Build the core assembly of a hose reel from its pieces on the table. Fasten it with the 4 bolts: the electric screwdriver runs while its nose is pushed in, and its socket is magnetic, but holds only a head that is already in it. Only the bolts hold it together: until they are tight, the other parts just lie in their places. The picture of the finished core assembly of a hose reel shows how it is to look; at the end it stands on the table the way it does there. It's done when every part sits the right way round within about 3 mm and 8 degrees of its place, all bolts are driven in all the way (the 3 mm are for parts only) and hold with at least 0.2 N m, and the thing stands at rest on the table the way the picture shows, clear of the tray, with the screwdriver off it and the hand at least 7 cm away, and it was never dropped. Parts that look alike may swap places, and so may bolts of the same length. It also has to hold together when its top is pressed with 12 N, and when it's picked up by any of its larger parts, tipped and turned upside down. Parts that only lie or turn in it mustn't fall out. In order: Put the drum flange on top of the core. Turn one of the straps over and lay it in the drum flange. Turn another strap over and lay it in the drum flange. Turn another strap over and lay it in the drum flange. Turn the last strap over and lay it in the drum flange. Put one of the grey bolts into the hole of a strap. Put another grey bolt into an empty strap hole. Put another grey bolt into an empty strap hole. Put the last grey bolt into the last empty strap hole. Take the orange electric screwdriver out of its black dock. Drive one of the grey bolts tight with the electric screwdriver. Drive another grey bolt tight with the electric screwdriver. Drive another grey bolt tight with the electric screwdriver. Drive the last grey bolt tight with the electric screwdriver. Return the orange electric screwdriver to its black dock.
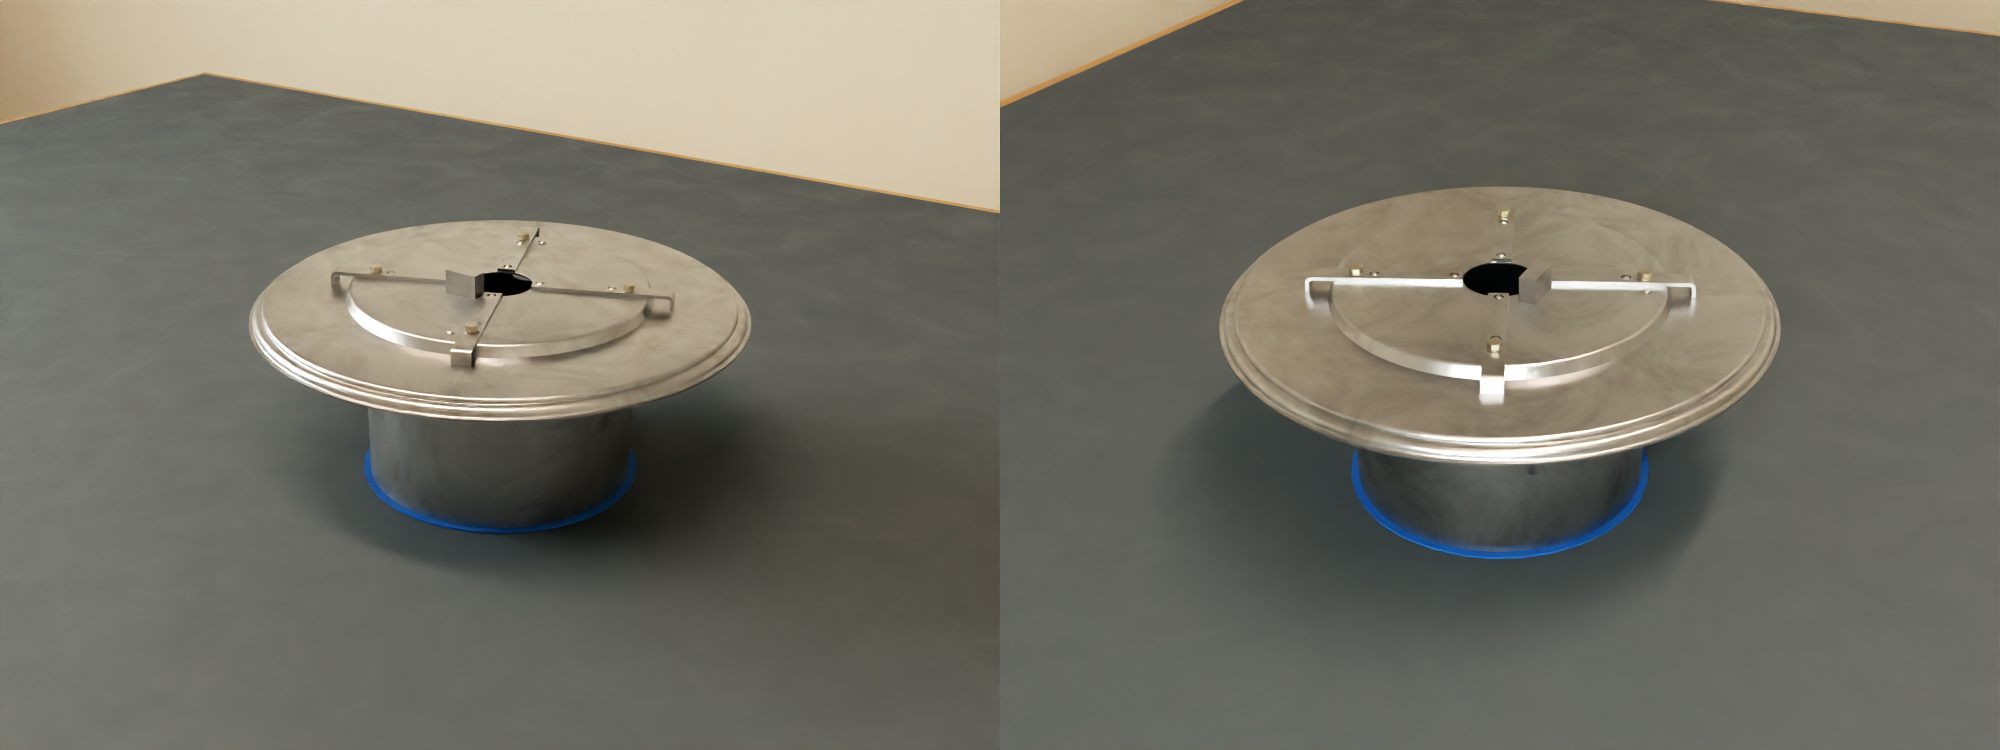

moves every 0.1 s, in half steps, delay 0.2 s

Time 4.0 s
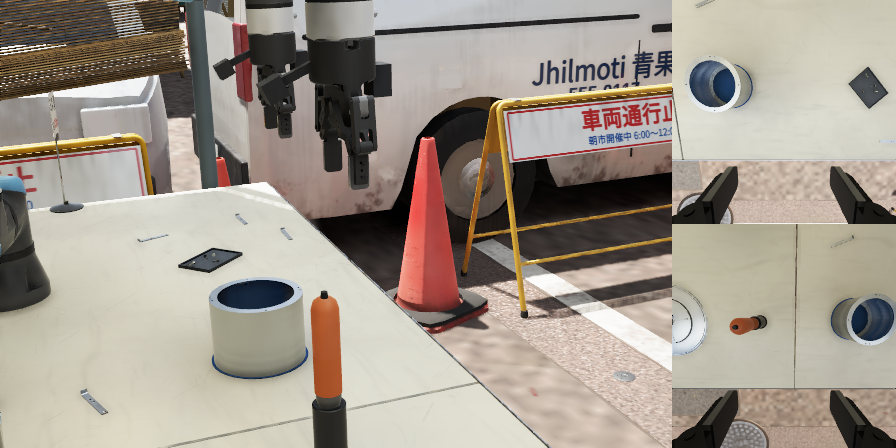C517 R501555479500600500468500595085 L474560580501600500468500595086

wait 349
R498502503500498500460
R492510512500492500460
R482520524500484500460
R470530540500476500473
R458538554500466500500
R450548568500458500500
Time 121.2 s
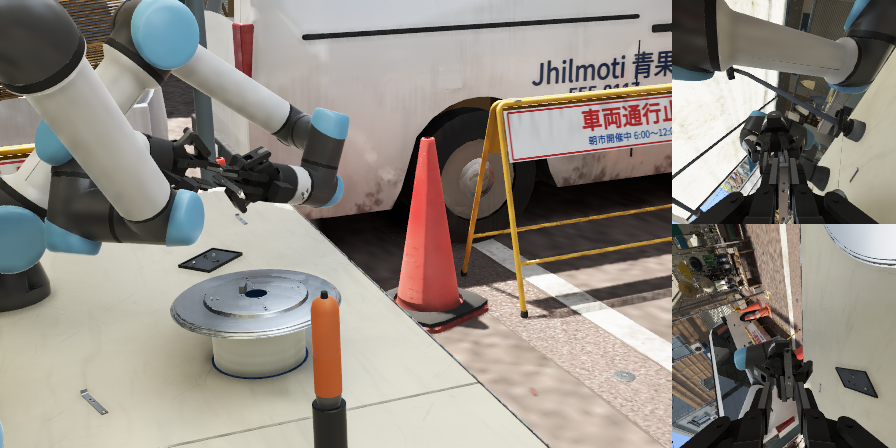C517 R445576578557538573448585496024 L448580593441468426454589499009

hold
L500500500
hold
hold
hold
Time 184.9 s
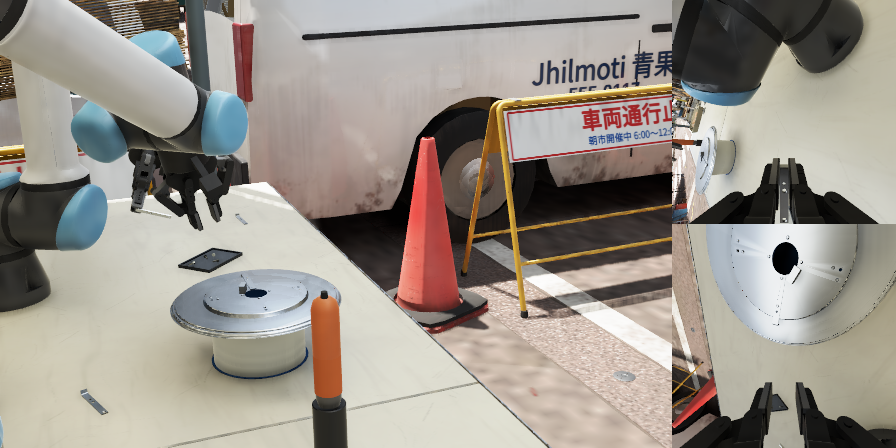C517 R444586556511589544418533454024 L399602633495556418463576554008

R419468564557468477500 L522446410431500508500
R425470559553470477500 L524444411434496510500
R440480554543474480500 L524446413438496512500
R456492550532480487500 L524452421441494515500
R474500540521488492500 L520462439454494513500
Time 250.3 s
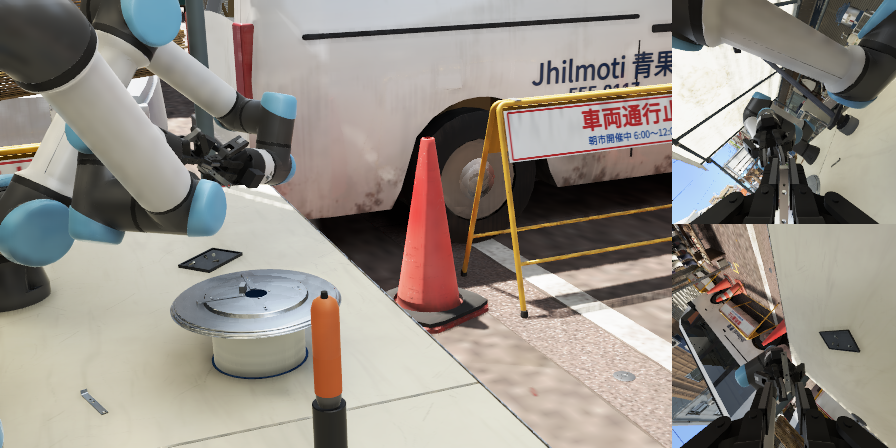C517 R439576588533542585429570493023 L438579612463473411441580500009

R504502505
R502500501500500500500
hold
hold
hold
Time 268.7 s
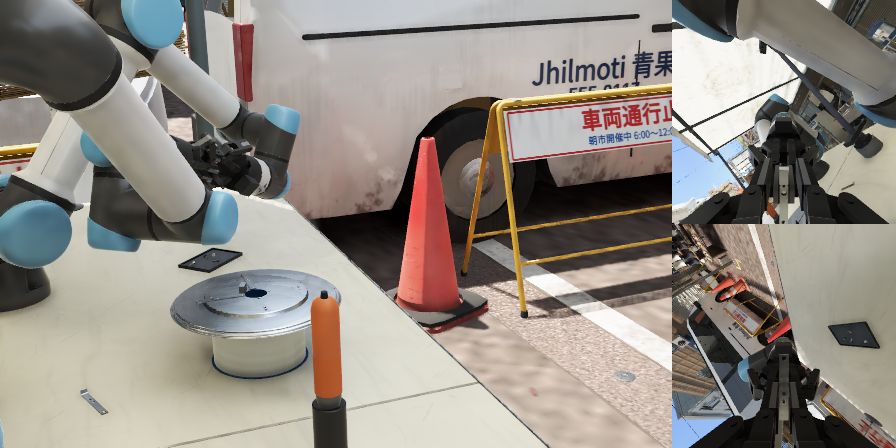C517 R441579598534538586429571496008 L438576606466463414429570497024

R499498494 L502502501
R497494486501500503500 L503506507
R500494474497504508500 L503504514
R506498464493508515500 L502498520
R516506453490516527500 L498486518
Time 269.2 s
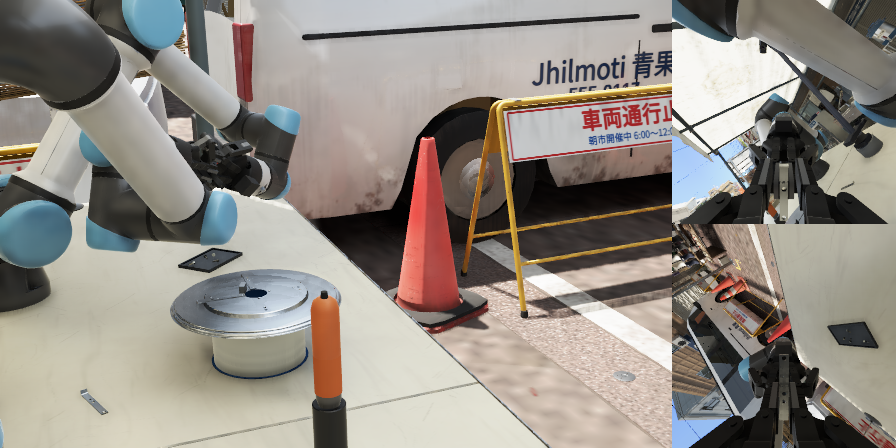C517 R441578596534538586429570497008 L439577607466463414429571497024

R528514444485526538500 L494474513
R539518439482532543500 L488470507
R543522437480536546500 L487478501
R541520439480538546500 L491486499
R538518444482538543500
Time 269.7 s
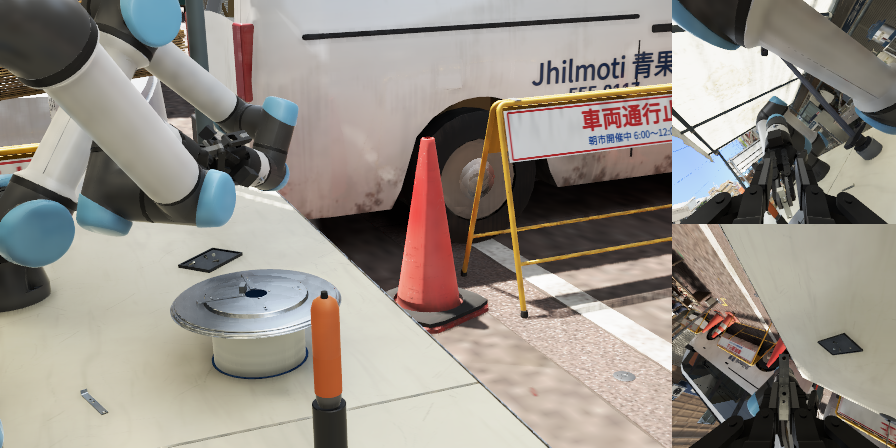C517 R447581583536556575412548506008 L438572610466463413429571497024

R539520446481540540500
R541522443481544540500
R543520440480546539500
R544518438481546538500
R541518439480548535500
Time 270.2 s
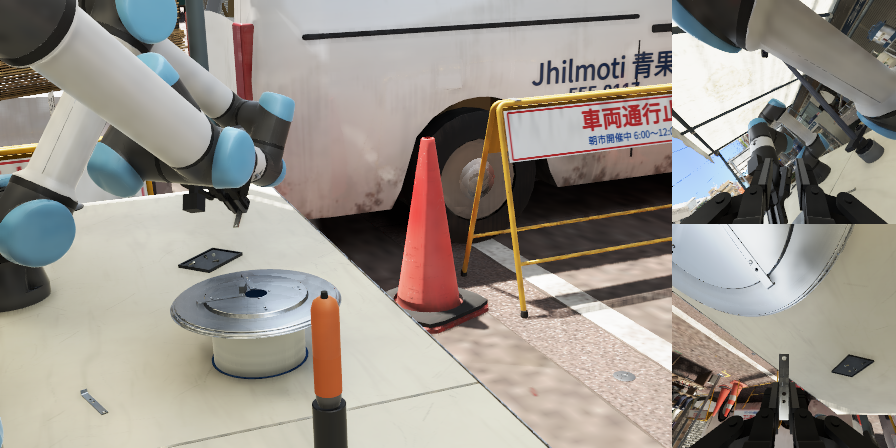C517 R459587567531581550408513536008 L436570610466463413429570497024

R538520441480548532500
R537518443480548532500
R538520444479548529500
R539522442477550528500
R538524441478548527500
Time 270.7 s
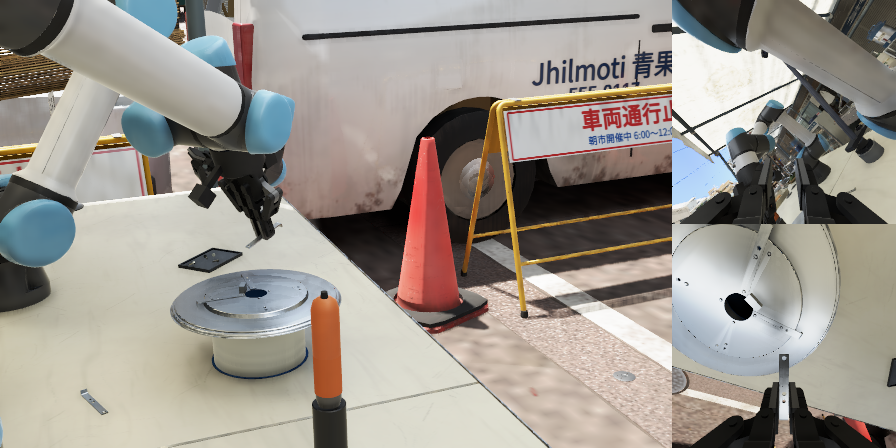C517 R470592550518596522432496573008 L436571610466463413429570497024

R532526449482540521500
R524530466487526513500
R515530484491514506500
R506524494495506504500
R501514498
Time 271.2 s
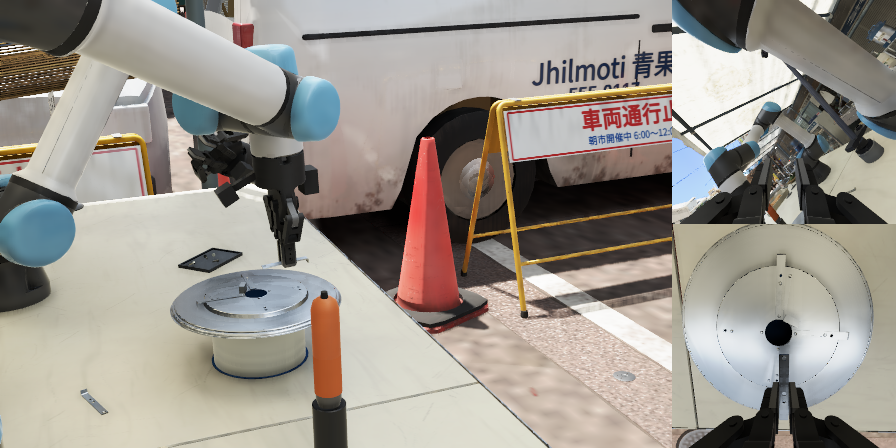C517 R479599536502600502466499594008 L436571610466463413429570497024

hold
hold
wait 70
R500502500
R500506500
R500508500
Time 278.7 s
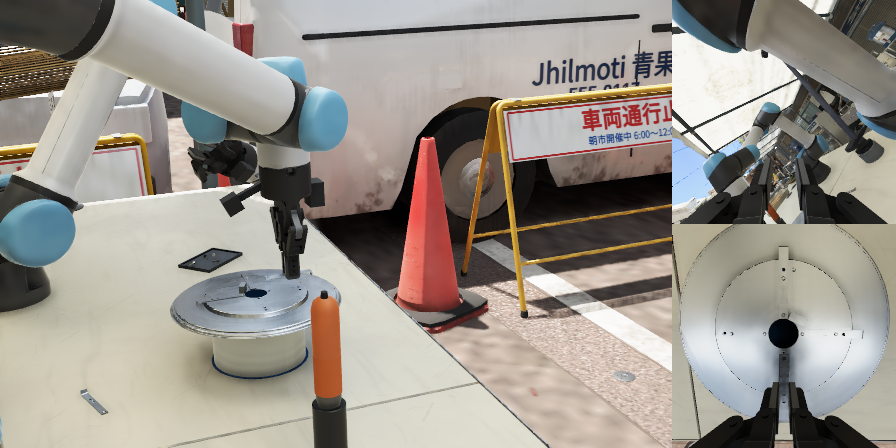C517 R480603535500600499469501595008 L436571610466463414429570497024

R501506498
R501506498
R500506500
R500508500
R500506500
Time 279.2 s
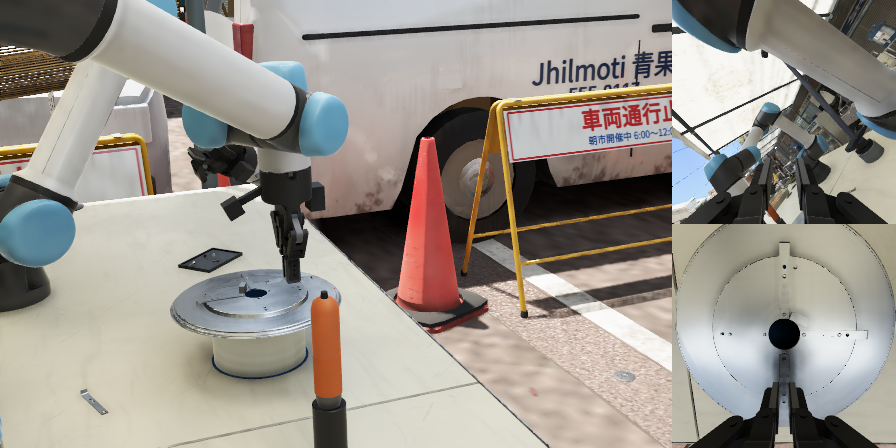C517 R480604535500600499469501595008 L436571610466463413429570497024

R500506500502500501500
R500504500
R501504498
hold
R500504500
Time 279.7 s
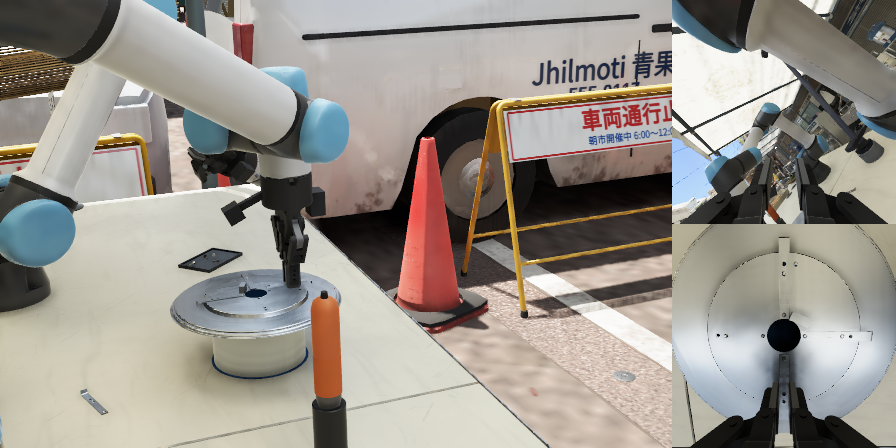C517 R480606535500600500469500595008 L436571610466463413429570497024

R499504502
R499504502
R500504500
R500500500
hold
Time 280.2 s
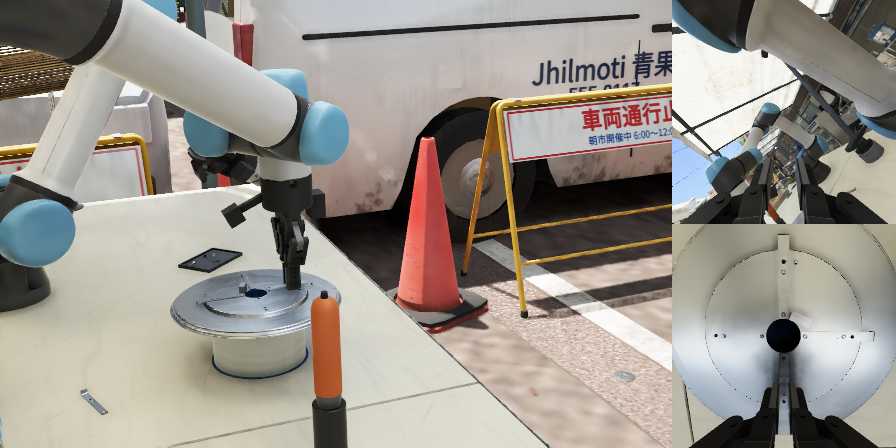C517 R480607535500600500469500595008 L436571610466463414429570497024

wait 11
R500500500500500500510
hold
hold
hold
hold
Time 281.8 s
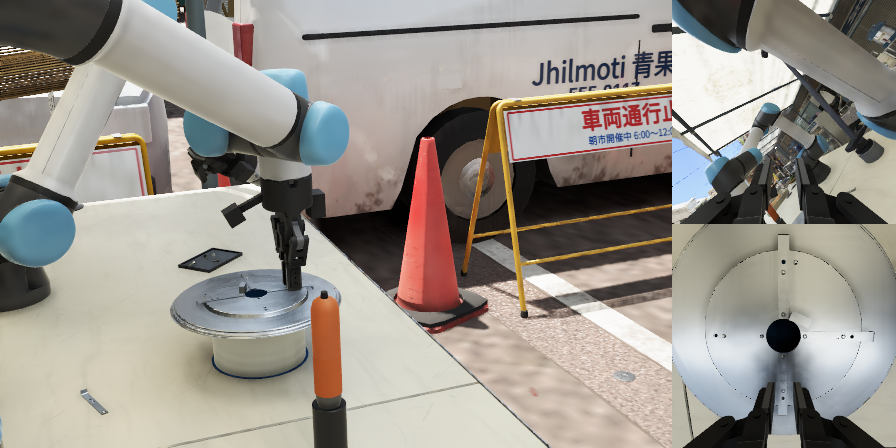C517 R480607535500600500469500595018 L436571610466463414429570497024

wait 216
R500498500500500500505
R500490500
R497480498
R485466493500506500500
R471456486500514500500
R443460471500526500500
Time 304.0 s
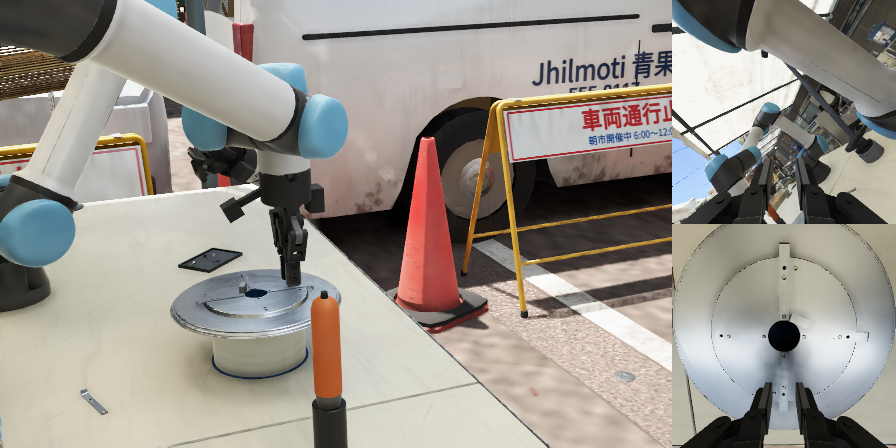C517 R479604535500600500469500595023 L436571610466463414429570497024

R417470455500534500500
R407484448500538500500
R406496447499540502500
R405506449499538502500
R405508449499538502500
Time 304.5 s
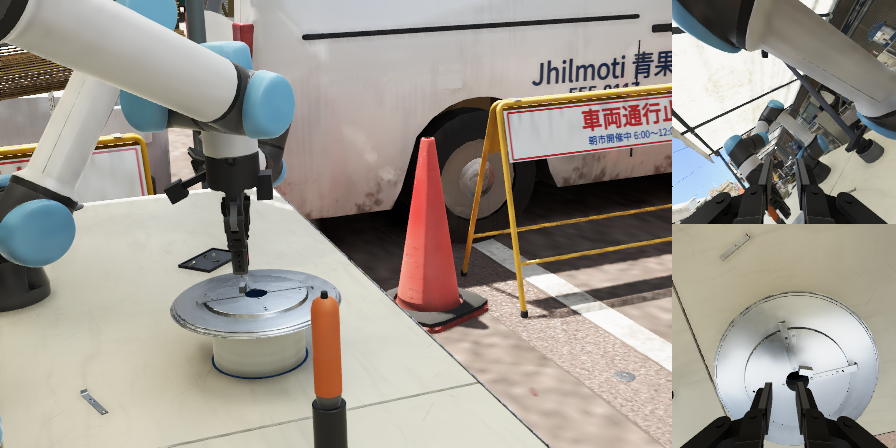C517 R460596524501600501498499600023 L436571610466463414429570497024

R407512448499538502500
R407518448499538502500
R410526447499538502500
R414532450499538502500
R414534452499538502500
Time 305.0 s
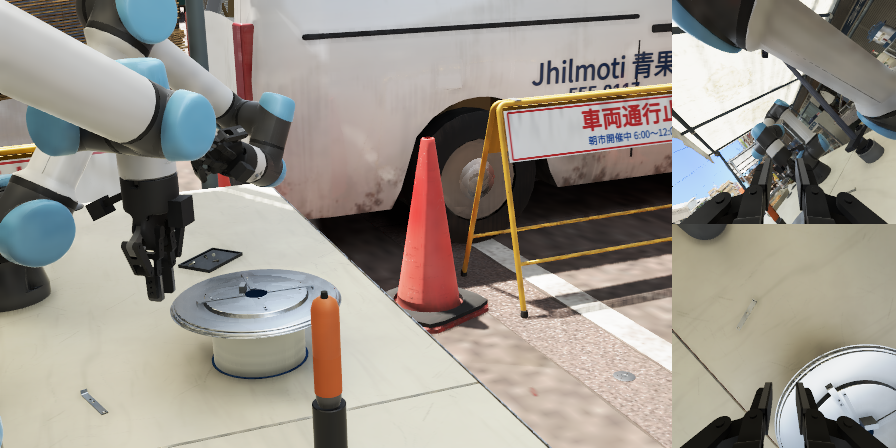C517 R434600509500600500534500594023 L436571610466463414429570497024

R413536454500538500500
R411544453500540500500
R414554452499542502500
R429556459501536503500
R445552467501528503500
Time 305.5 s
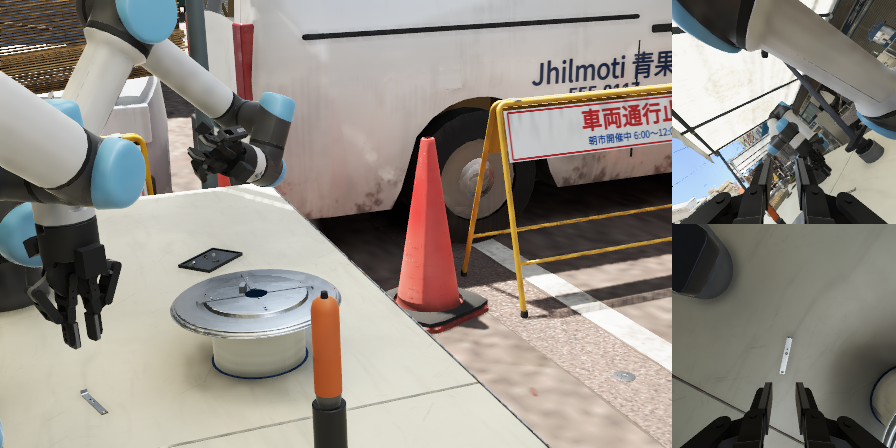C517 R410611496501600500567499574023 L436571610466463414429570497024

R465540480499518502500
R482526491500508500500
R493512496
hold
hold
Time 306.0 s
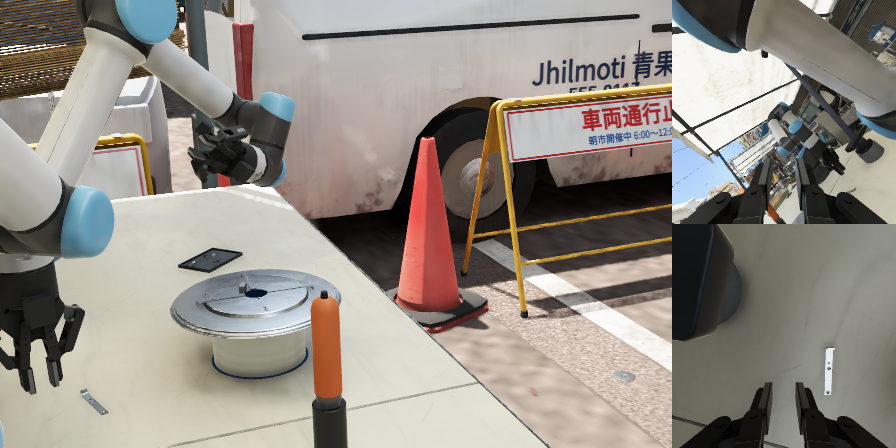C517 R399622489501600500580500560023 L436571610466463414429570497024

hold
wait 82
R503504507
R508508517
R517512532
R524516544500498500500
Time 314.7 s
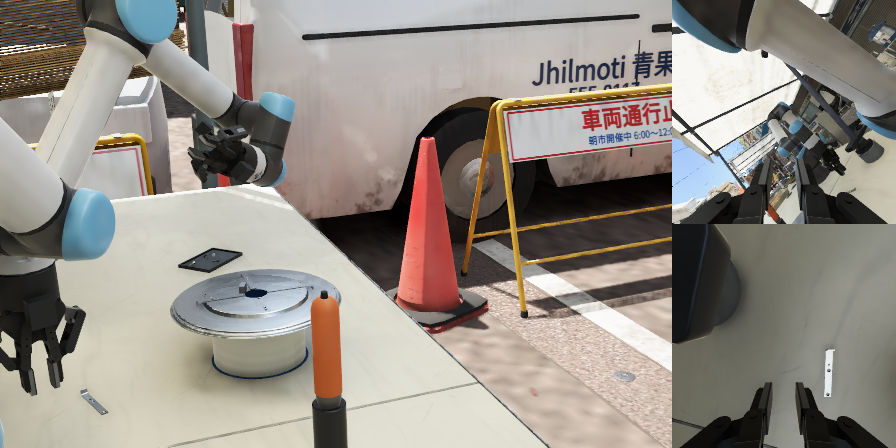C517 R400622490500600500580500561023 L436571610466463413429570497024

R527518550
R525522554500498500500
R518524542502498501500
R513526527502498501500
R507522512
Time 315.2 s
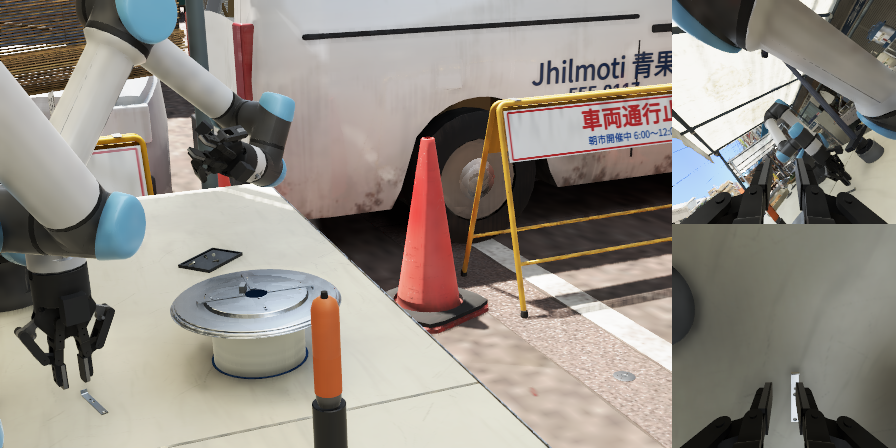C517 R406627503500600499579501562023 L436571610466463414429571497024

R501516503
hold
R500502500
hold
hold
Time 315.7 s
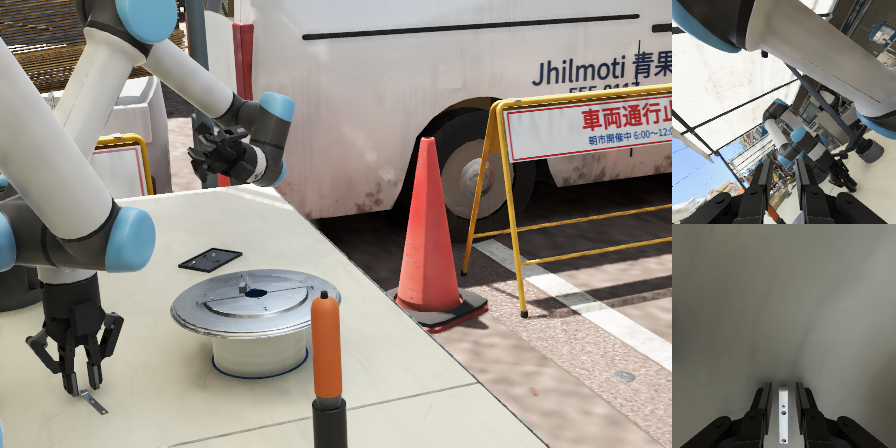C517 R407632506500600500578500562023 L436571610466463413429570497024

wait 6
R500502500
R500506500
R500506500
R500506500
hold
R500504500
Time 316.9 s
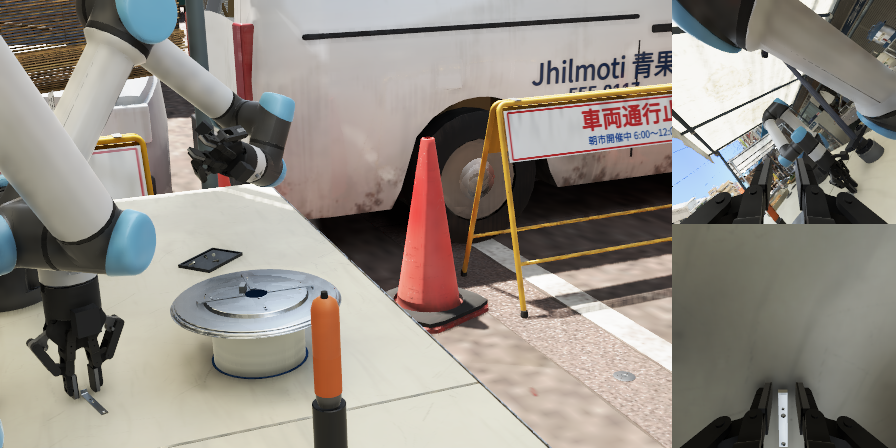C517 R407633506500600500578500562023 L436571610466463414429570497024

hold
R500500500
hold
hold
hold
hold
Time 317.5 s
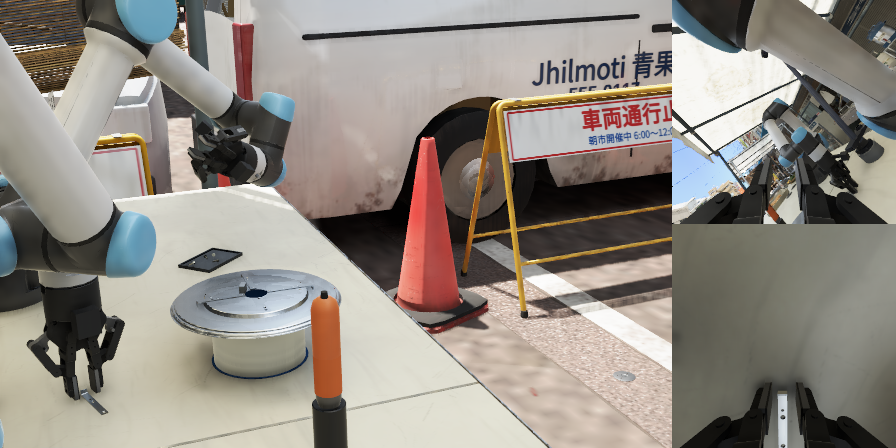C517 R407633506500600500578500562023 L436571610466463414429570497024

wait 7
R500500500500500500483
hold
hold
hold
hold
R500502500500500500497
hold
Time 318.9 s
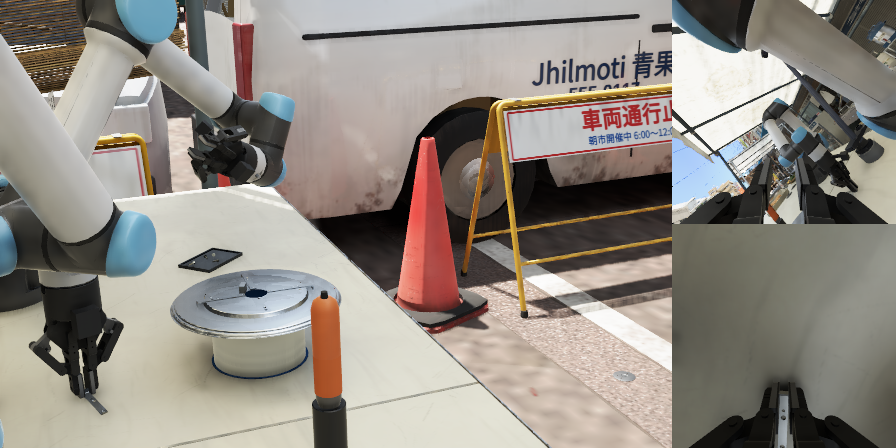C517 R407633506500600500578500562008 L436571610466463414429570497024

hold
hold
hold
hold
hold
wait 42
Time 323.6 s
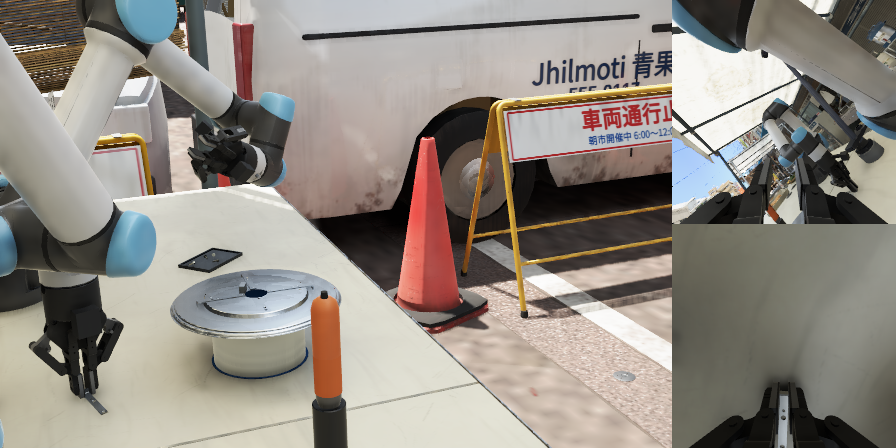C517 R407633506500600500578500562008 L436571610466463414429570497024

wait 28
R500498500 L501500498501500498500
R500492500 L505502489508502495500
R502478501499498502500 L512504474517506492500
R504456500493494507500 L520506454527508484500
R509436501486490515500 L527508439536510478500
R514420497480484528500 L535510427546512472500
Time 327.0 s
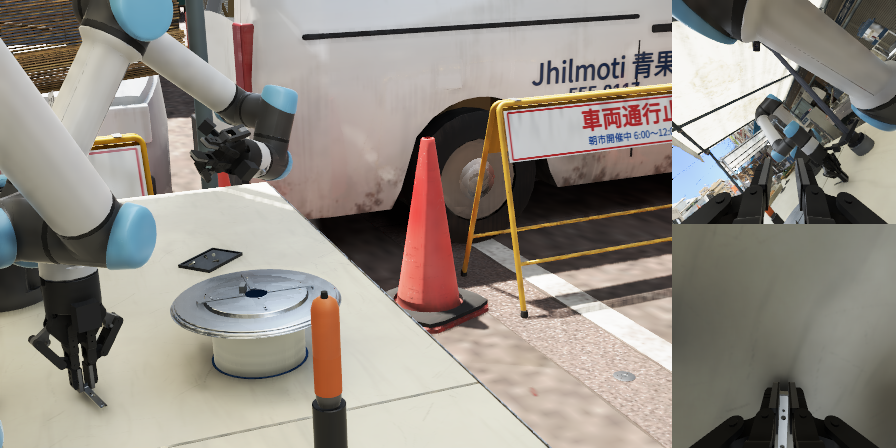C517 R407629506499600499577502563008 L438571606462472412433574506024

R520412494475480539500 L538512422549512467500
R528414494474478548500 L537510424547508464500
R539420494479480555500 L536508428545504462500
R552428493485484561500 L538508425546504458500
R562436492491488563500 L542510420543502454500
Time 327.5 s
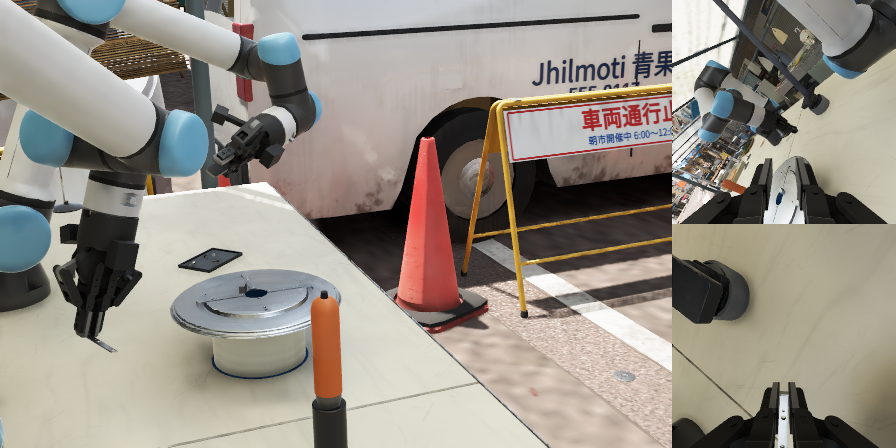C517 R413608505469593478559537572008 L448574587452522415458579544024

R571442493497494564500 L542508420538500451500
R573448497504500564500 L540506426533498448500
R579456496511504564500 L542506423530496446500
R583464496515510562500 L543504418526496441500
R590472496521516561500 L545506415521496437500
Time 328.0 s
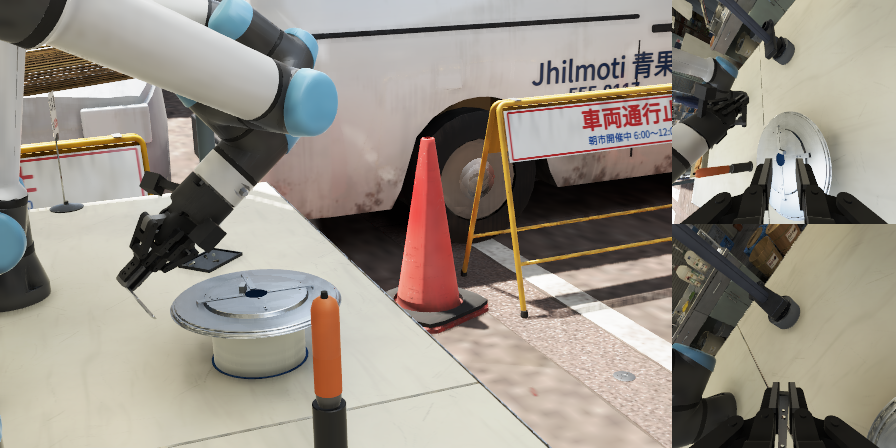C517 R431591503426562474525561575008 L460576565471568432492569572024

R593480495525522558500 L548506417515496436500
R595486492526528552500 L547508423509496437500
R599486490528532549500 L543506425504498438500
R600486492531538544500 L544506424498500437500
R598488496532542539500 L544506419493502436500
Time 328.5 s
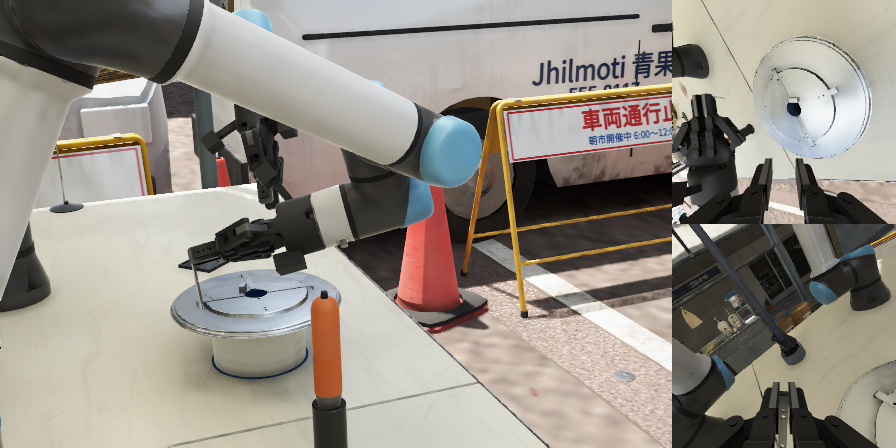C517 R456584502402520501511551585008 L473578543515581444526552582024

R598488496531546534500 L542504420488504438500
R599490494530550531500 L541504421485506441500
R600488492529554525500 L541506421482508443500
R598488491527556522500 L538506425480510449500
R595490489524554518500 L534510439483510460500
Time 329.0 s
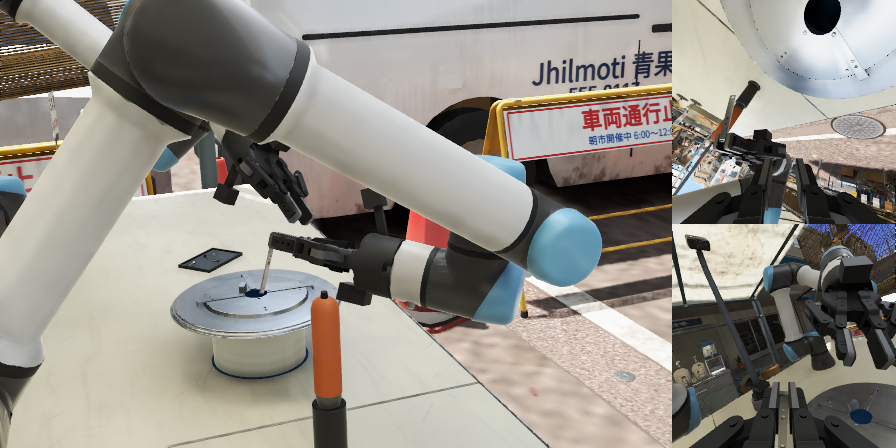C517 R482580500411484542535532588008 L485578521552558437554535576024

R583494493517550514500 L528510456488508474500
R562494496512538510500 L520510472492504486500
R539496499508524505500 L514510485
R517500499 L508508495
R506500499501504503500
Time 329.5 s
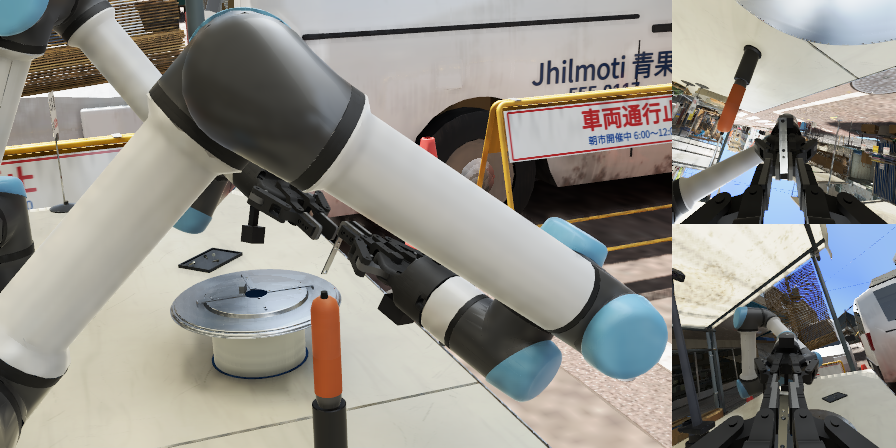C517 R503577499438465570566524571008 L493579508560536428567526569024

L502500501
hold
hold
L500500500
hold
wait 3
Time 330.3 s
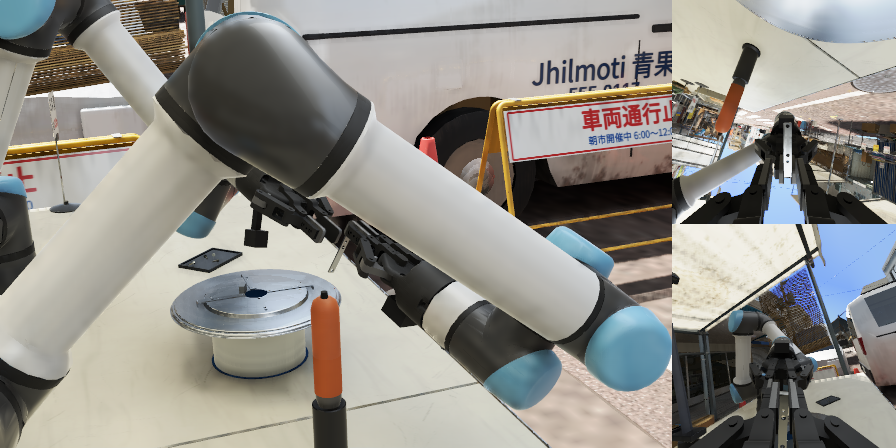C517 R505577499440464572568524569008 L493580507560535428567526569024

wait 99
L501500498
L505502496
L512506493
L517510487
L517510485498498499500
L515508484
L509506489
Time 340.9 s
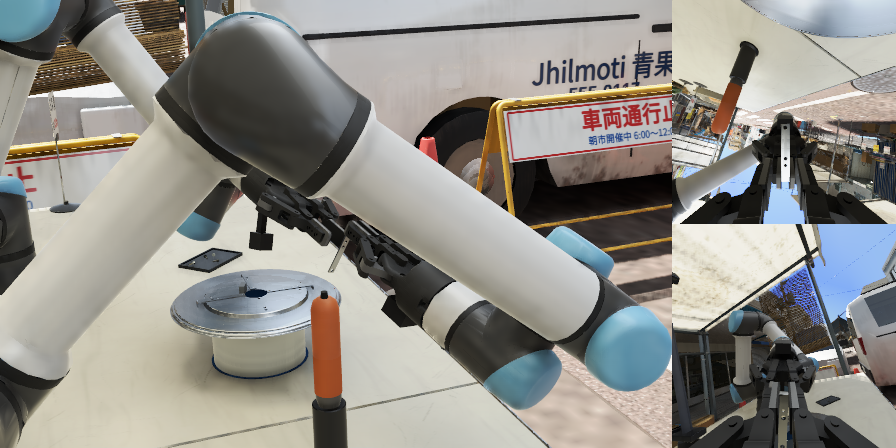C517 R505577499440464572568524569008 L496581506560536428567526569024

L505504496
L503500499
hold
L500500500499500502484
hold
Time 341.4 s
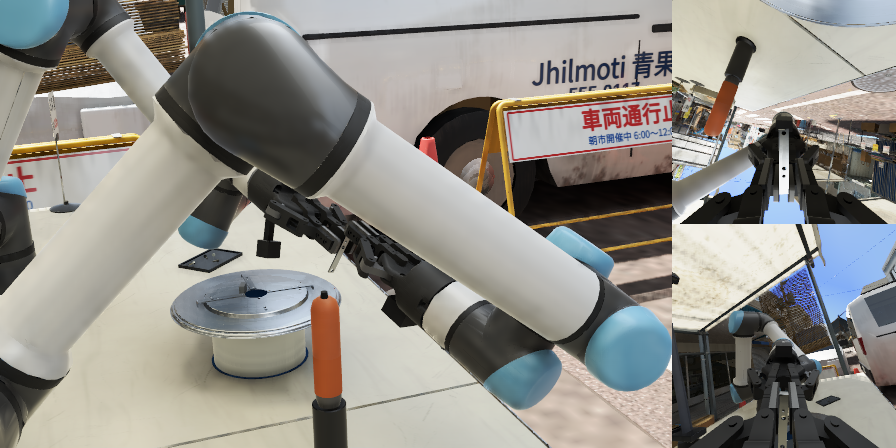C517 R505577499440464572568524569008 L498582503561535429567526570024

hold
hold
hold
L500500500500500500497
L500500500500500500505
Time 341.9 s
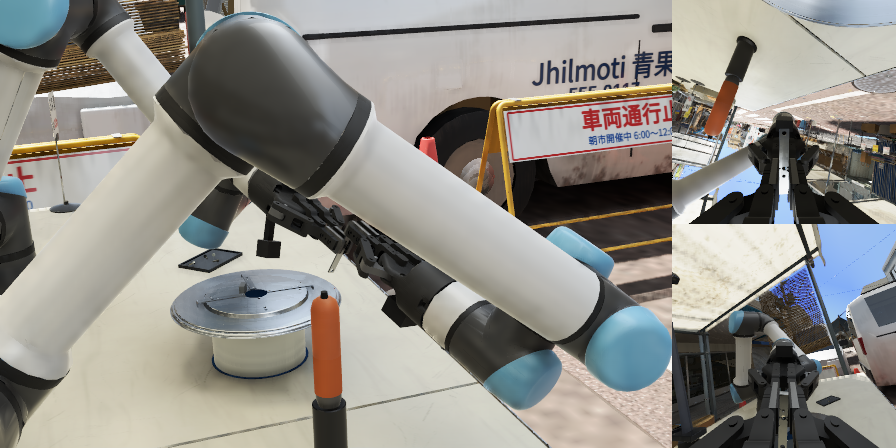C517 R505577499440464572568524569008 L498582503560535428567527569009

hold
hold
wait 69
R500500500500500500515
hold
hold
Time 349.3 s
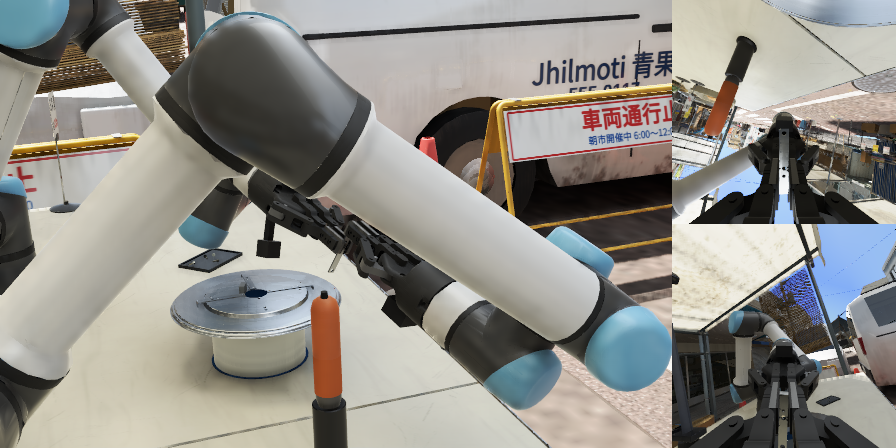C517 R505577499440464572568524569008 L498582503560535428567527569009

hold
hold
R501500498 L495498504
R504502493 L491494511503500499500
R509500487 L482496517511500505500
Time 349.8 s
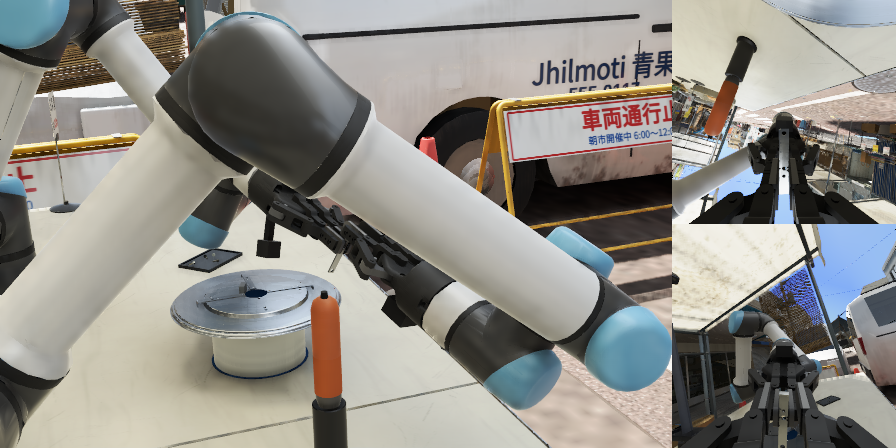C517 R505577499440464572568524569023 L498582503560535428567527569009

R512494481 L473502521522502510500
R508484484 L465510521536504514500
R501476487 L463518517549506520500
R495472492 L461524516556510524500
R492476497 L460526517559516523500
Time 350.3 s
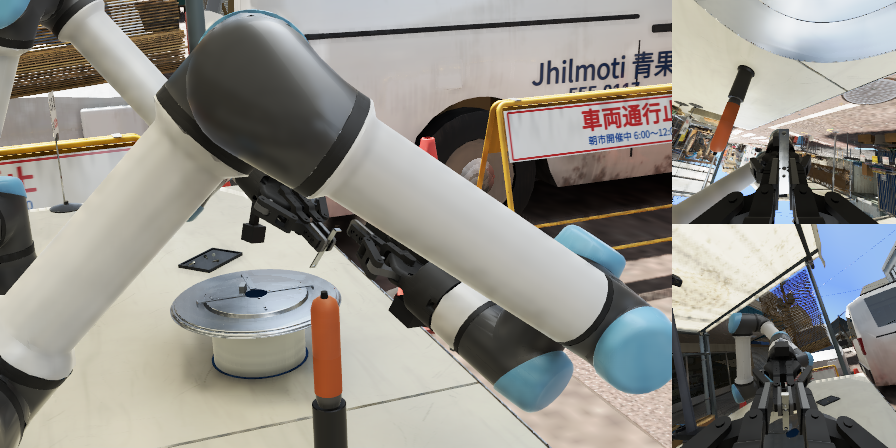C517 R507575495440464572568524569023 L492583508556553436567517572009

R493486500 L459524516556522524500
R497494501 L459524516553524524500
L460526517552526523500
L462524519549532524500
L463526517548534526500
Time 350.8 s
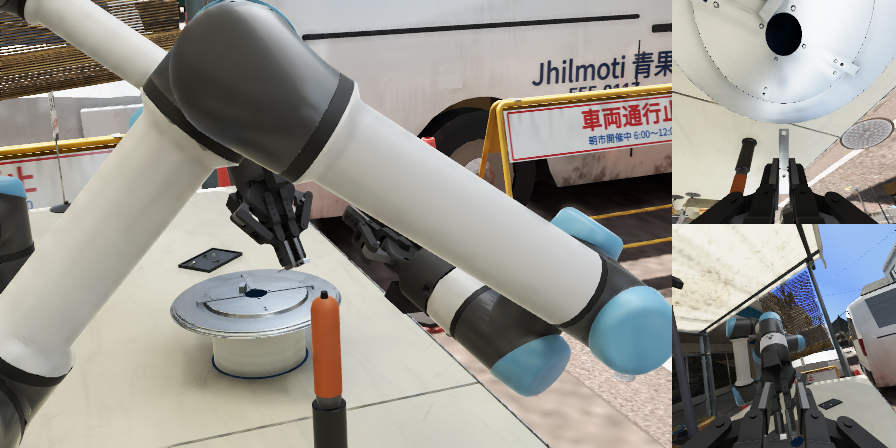C517 R506571494440464572568524569023 L481591512531588464578498562009

L464528515543534525500
L470532509534530521500
L480536509525522516500
L490534505515512510500
L496526502
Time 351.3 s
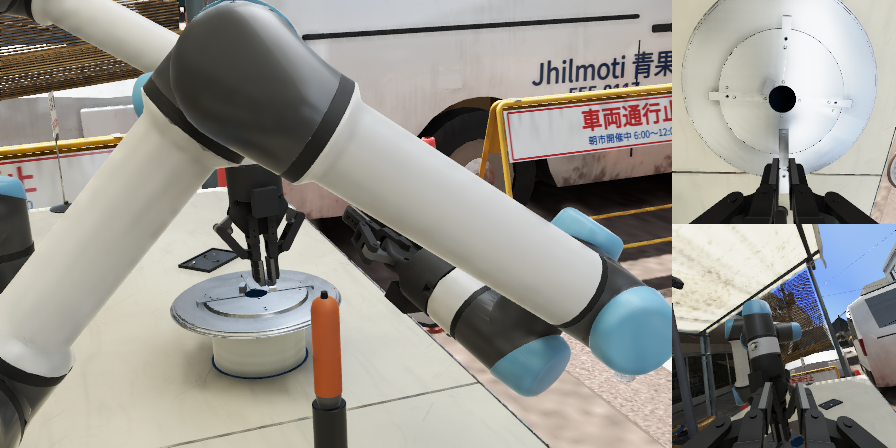C517 R506571494440464572568524569023 L472599516505600496594497534009

L498516499
hold
L501500498500500500500
hold
hold
